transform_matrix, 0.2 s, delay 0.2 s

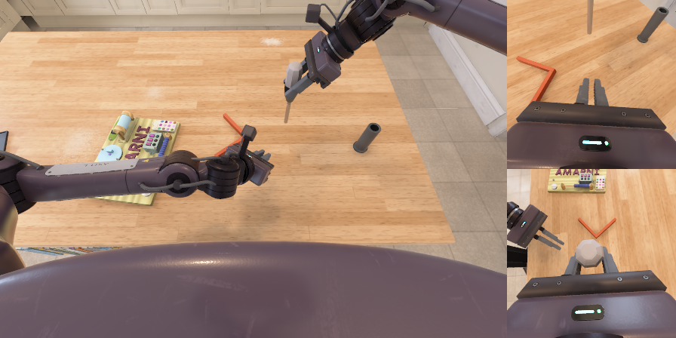R 561 -93 247, 0 61 -79, 100 0 0, 34. L 443 -30 116, 63 -44 -65, -58 -82 -1, 9. Base. Head 0 62. Camera 121 -3 650, 47 0 -89, 0 -100 0
right matrix: 0.000 1.000 -0.002 0.561 0.794 0.001 0.608 -0.093 0.608 -0.002 -0.794 0.247; gripper: 0.034
left matrix: 0.524 -0.577 0.627 0.443 -0.376 -0.817 -0.437 -0.030 0.764 -0.006 -0.645 0.116; gripper: 0.009
base: 0.000 0.000 0.000
head: -0.001 1.082

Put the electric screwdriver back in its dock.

right matrix: 0.000 1.000 -0.001 0.560 0.794 0.001 0.608 -0.093 0.608 -0.001 -0.794 0.248; gripper: 0.000
left matrix: 0.524 -0.577 0.626 0.443 -0.374 -0.817 -0.439 -0.030 0.765 -0.004 -0.644 0.116; gripper: 0.010
base: 0.000 -0.079 -0.002
head: 0.000 1.080
